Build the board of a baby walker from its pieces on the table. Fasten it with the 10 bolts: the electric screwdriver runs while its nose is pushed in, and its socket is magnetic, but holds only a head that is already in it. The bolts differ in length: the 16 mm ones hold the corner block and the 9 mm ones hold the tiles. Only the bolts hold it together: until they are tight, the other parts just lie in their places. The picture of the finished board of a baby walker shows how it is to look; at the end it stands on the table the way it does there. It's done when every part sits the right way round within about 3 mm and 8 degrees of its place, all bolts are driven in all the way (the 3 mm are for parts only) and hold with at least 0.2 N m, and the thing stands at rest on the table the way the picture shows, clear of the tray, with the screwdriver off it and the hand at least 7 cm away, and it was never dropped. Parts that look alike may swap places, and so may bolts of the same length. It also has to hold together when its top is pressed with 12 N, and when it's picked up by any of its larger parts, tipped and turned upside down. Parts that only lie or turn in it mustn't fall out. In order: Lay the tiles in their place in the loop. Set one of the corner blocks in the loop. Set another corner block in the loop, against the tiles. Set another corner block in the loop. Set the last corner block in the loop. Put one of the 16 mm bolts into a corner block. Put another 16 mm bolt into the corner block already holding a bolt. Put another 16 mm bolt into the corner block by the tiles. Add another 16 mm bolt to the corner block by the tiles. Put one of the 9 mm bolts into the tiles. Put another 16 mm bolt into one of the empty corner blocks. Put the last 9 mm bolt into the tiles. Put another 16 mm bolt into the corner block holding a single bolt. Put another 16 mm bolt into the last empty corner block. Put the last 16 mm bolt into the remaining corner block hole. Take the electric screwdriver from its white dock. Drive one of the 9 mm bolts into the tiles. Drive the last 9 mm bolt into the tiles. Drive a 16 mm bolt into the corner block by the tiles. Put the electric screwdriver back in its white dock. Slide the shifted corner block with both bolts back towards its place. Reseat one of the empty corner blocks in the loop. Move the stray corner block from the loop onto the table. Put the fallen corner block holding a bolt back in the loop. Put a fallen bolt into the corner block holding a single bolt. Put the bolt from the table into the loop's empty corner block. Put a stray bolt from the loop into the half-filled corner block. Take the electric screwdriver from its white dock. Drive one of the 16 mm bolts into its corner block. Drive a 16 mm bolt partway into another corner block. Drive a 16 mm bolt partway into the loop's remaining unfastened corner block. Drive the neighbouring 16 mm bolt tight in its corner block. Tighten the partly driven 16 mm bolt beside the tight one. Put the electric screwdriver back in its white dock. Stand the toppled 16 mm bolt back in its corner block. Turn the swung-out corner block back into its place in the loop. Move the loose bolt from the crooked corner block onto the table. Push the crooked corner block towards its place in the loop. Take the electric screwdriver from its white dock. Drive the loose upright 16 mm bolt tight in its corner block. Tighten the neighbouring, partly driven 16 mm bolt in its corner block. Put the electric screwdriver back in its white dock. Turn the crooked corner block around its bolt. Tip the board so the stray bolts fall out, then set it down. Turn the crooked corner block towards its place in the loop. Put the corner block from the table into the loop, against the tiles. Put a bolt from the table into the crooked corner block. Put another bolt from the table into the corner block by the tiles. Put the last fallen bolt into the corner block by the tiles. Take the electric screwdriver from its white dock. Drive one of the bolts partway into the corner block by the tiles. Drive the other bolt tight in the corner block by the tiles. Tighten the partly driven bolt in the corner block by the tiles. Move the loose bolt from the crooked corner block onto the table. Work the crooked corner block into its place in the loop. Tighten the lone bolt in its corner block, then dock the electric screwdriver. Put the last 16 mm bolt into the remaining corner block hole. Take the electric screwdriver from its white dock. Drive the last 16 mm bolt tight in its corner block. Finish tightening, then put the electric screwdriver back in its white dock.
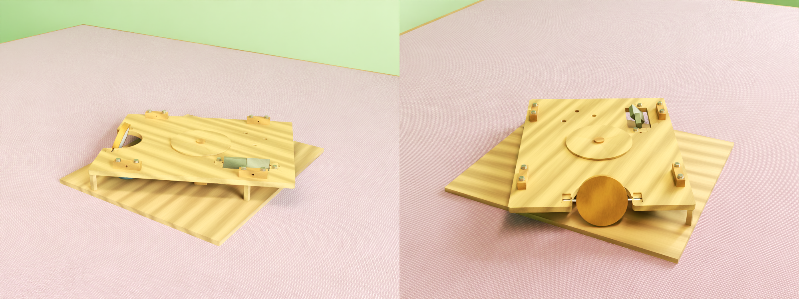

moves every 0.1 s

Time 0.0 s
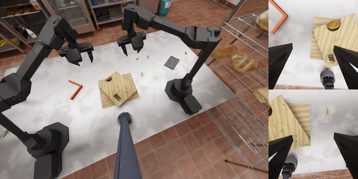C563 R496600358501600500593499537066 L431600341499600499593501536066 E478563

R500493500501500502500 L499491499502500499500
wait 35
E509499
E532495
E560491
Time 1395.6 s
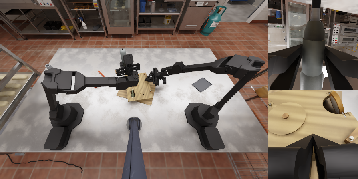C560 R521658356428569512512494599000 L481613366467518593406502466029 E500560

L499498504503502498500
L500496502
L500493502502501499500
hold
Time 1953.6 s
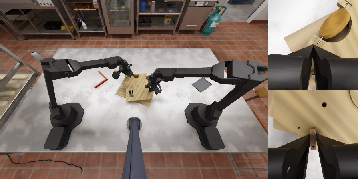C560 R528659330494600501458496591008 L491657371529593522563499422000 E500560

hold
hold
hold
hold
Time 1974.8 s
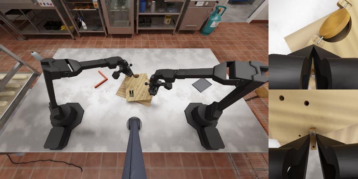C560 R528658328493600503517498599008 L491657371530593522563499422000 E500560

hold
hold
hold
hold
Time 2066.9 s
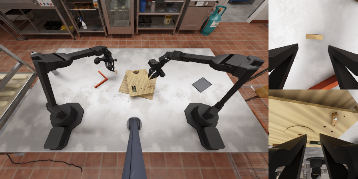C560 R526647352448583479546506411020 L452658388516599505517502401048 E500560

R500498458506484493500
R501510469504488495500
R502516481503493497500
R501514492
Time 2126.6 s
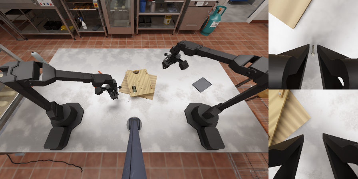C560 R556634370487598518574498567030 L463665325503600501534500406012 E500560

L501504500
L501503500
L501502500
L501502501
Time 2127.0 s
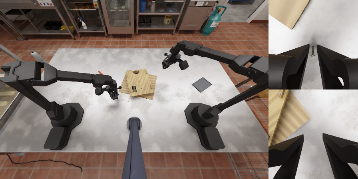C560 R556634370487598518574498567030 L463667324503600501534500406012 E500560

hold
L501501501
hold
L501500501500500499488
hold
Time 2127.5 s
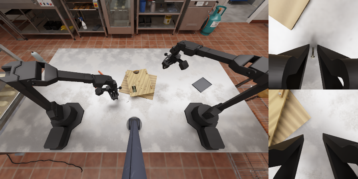C560 R556634370487598518574498567030 L463667325503600501533500406012 E500560

hold
hold
L500500502501500500500
hold
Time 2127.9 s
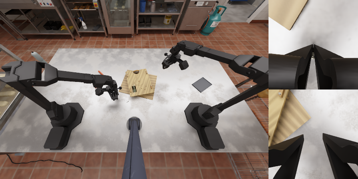C560 R556634370487598518574498567030 L463667324504600501533500406002 E500560

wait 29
L500497502
L503487502501500498500
L505475502501499497500
L507463502500495495500
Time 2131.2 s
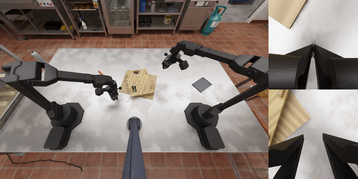C560 R556634370487598518574498567030 L462667324502600501533500406002 E500560

L511454503499490493500
L514458503496484491500
L515467504494481491500
L517479504492479491500
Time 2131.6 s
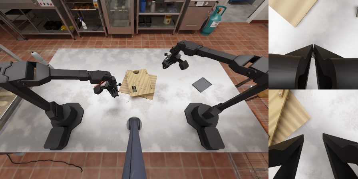C560 R556634370487598518574498567030 L465657324507600497546494411002 E500560

L518487504492478492500
L519490504491477492500
L519493504491477493500
L519492506491478493500
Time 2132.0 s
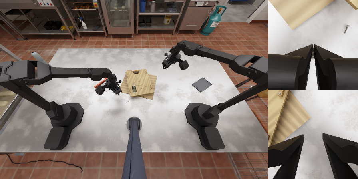C560 R556634370487598518574498567030 L469655324515598490566482427002 E500560

L519491507491478492500
L519490508491478492500
L519490509491477492500
L519489509491477493500
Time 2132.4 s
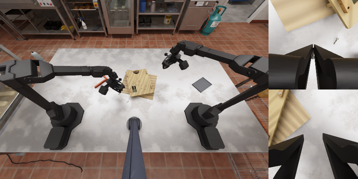C560 R556634370487598518574498567030 L473654325524596484580471447002 E500560

L520489509491478493500
L520488510490478493500
L520487511490478493500
L519486512490478493500
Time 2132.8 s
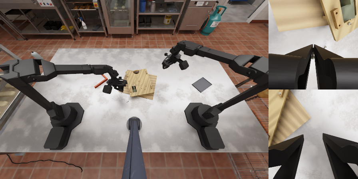C560 R556634370487598518574498567030 L478653327533592480588462472002 E500560

L519485513490478493500
L518485514490478492500
L518485514489478492500
L518484516489479493500
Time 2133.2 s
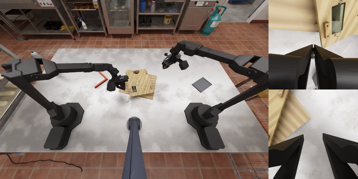C560 R556634370487598518574498567030 L482650330543588478590456499002 E500560

R498490501503500502500 L518484516489479493500
R492490503 L518484517489479493500
R485490504504499503500 L517484518488479493500
R473488504506497505500 L516483519488479493500
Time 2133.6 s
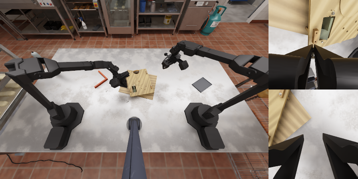C560 R555634370486597518575498567030 L487648334552582478585453526002 E500560

R462486504508496507485 L515483520488479493500
R451484501509495510500 L515483521488479493500
R443481498510495512500 L515483521488479493500
R437479494510494513500 L514482521487480492500
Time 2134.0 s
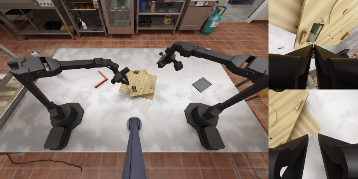C560 R543632370478595524572498570015 L490645339561576479573455551002 E500560

R435477490509494513500 L513480522487480492500
R435476488508493514500 L513480523487480492500
R436474486508494514500 L513480524487480493500
R437474484507494515500 L512480525487480492500
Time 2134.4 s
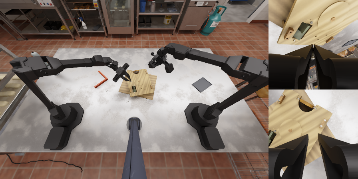C560 R524627366465589530567501575015 L493641345570569482557461572002 E500560

R438475481507494515500 L511480525487481492500
R441477480506494514500 L510480525487481492500
R447481481505495513500 L509480524487482492500
R456488487504496510500 L508481523488484493500
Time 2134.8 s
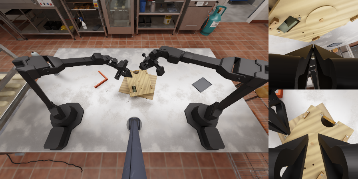C560 R506623359452582531561506579015 L495638351577562486538471588002 E500560

R467494494503497508500 L507482522490486493500
R477498501 L506483520491488494500
R484499505 L505484518493489494500
L505485516494490495500
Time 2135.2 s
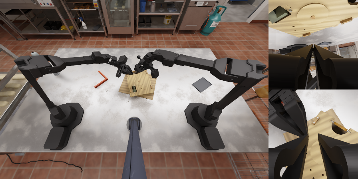C560 R498625357448579531559507580015 L497635356582557490525481595002 E500560

R492493503 L505486514495491495500
L504487513495493495500
L504487512496494495500
hold
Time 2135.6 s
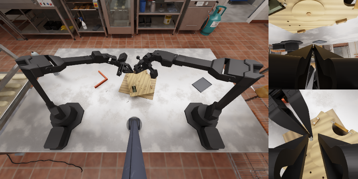C560 R497626358448579531559507580015 L497634359584553493517487598002 E500560

hold
hold
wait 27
R496490501
R495491502
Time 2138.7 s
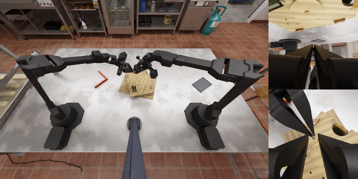C560 R497626358448579531559508580015 L498633360585553493515488598002 E500560

R495493502
R494495503
R494495504
R494495504
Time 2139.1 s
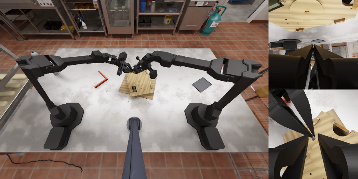C560 R497628358448579531559508580015 L498633360585553493515488598002 E500560

R495494504
R495493504 L502491504
R495492504
R495492504
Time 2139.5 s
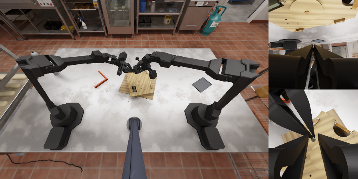C560 R496629358448579531559508580015 L498633360585552493515488598002 E500560

hold
R496491504
R496490504502500503485
hold
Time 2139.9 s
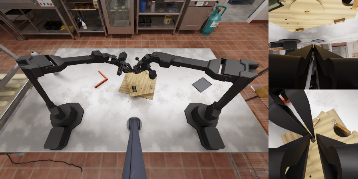C560 R496629359447579531559508580007 L498633360585552493515488598002 E500560

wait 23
R497490502
hold
hold
hold
hold
R497489502 L502491503501499498514
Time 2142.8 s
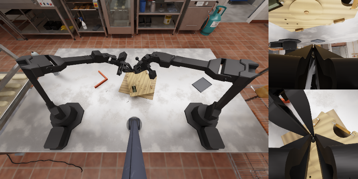C560 R496629359447579531559508580006 L497633360585552494515488598002 E500560

R498488501 L502489502501500498509
R498486501 L501487501
hold
L500486502502500498500
R498486501502500503500 L495482502
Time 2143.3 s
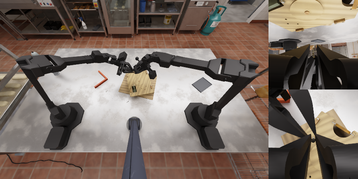C560 R496629359447579531559508580006 L497633360585553493515489598011 E500560

R499484500 L489478502504501498500
R502481498 L481475502508503499500
R507478495502499502500 L476474501512507500500
R517479489501498499500 L476478500516510501500
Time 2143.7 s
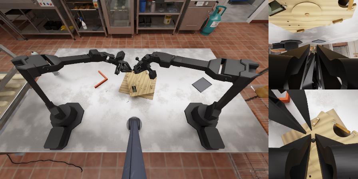C560 R496629359448579531559508580006 L493631360584554493518484597011 E500560

R526483484500497496500 L478483498518512503500
R535493480498496492500 L482487497520514504500
R541503477497495489500 L484488496520514504500
R545510475496494486500 L485490497520515504500
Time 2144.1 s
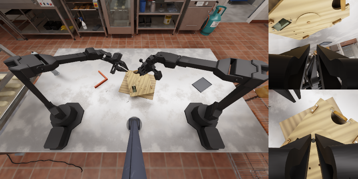C560 R505630353454585526556504583006 L487631360579560492533468589011 E500560

R547513474496494486500 L484490498520515505500
R546514474496493486500 L482491499520515505500
R545515474496493486500 L482490500519515505519
R542516477496494487500 L482490501519515505500
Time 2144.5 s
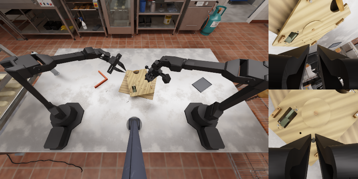C560 R520638344469593518550500587006 L482633359573568491550455574017 E500560

R536517481496495489500 L482490502519515505500
R526520487497496493500 L482490502519515505500
R517521492497498496500 L482490503519516505500
R508516497499499499500 L482491503518516506500
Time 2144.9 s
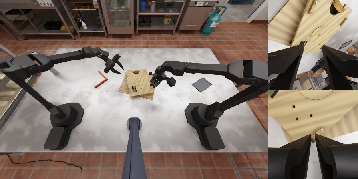C560 R530647339480597511545499589006 L477634360566575492565448555030 E500560

R503511499 L481491503518516506500
R501507500500500500500 L481490503518516506500
L480489504518516506500
L479490504517516507500
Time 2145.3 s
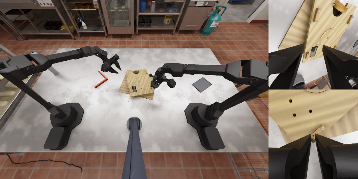C560 R531650338480597511545499589006 L471635360558581494578446532030 E500560

L478490505517516507500
L478490505517517508500
L478490506517517508500
L478490506516517508500
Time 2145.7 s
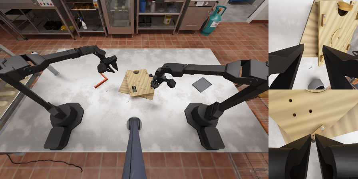C560 R531650338480597511545499589006 L464636362549587498587452507030 E500560

L477490506515517508500
L477489507515517509500
L476489508515517509500
L476488508515517509500
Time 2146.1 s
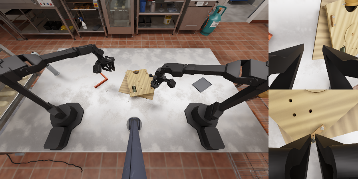C560 R531650338480597511545499589006 L457636364539592502591462483030 E500560

L476487508514517509500
L475486508514517510500
L475486509514517511500
L474486509513517511500
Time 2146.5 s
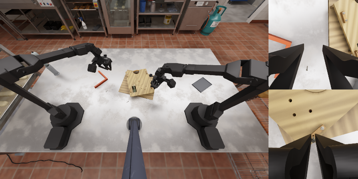C560 R531650338480597511545499589006 L450636366528596508589477461030 E500560

L474486510513517511500
L475485510511515510500
L478485509510513509500
L483486507508510507500
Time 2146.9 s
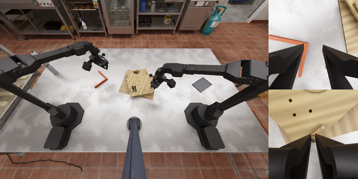C560 R531650338480597511545499589006 L442635369517598513582493443030 E500560

L488486505507507505500
L493487503505504502500
hold
hold
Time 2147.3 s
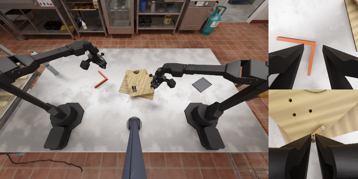C560 R531650338480597511545499589006 L440634370513598516579499438030 E500560

L498489501
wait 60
R498498501
R498499501
R497501500
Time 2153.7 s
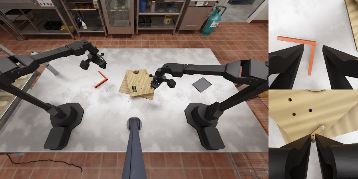C560 R531651338481598511545499589006 L440634370513598516579500438030 E500560

R497502500
R497503500
R498503500
R499502500
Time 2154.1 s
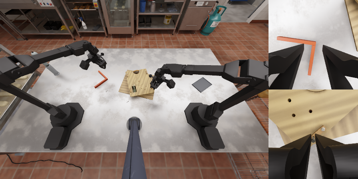C560 R530652338480597511545499589006 L439634370513598516579500438030 E500560

R499502499
R499502500
R499502500
R499501500
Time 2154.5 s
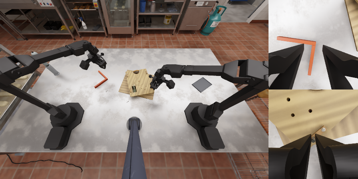C560 R530653338480597511545499589006 L439634370513598516579500438030 E500560

hold
R499500500
hold
R499499500
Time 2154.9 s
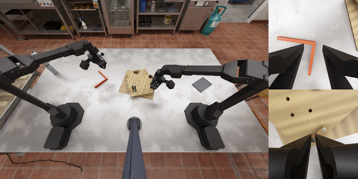C560 R530654338480597511545499589006 L439634370513598516579500438030 E500560

hold
hold
hold
hold
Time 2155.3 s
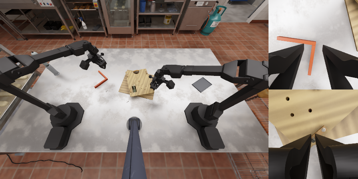C560 R530654338480597511545499589006 L439634370513598516579500438030 E500560

hold
hold
hold
R500499502
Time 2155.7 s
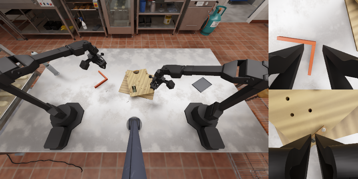C560 R530654338480597511545499589006 L439634370513598516579500438030 E500560

R500500502
R500501502
R500501502
R500502501
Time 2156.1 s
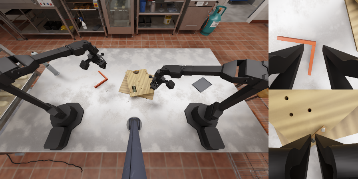C560 R531654338481597511545499589006 L439634370513598516579500438030 E500560

hold
hold
R499499501
hold
hold
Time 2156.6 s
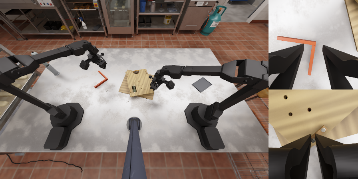C560 R531655338481597511545499589006 L439634370513598516579500438030 E500560

hold
hold
hold
hold
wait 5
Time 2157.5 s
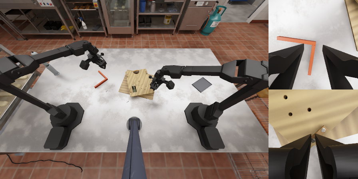C560 R531655338480597511545499589006 L439634370513598516579500438030 E500560

hold
hold
hold
hold
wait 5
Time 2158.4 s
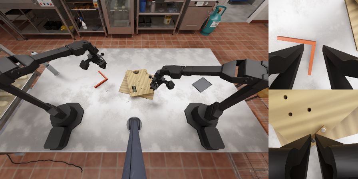C560 R531655338480597511545499589006 L439634370513598516579500438030 E500560

R499498501500500501515
R499496502501500501505 L501493499502500499500
R498493503501500502500 L502498496501499499500
R497492503 L505503488500498500500
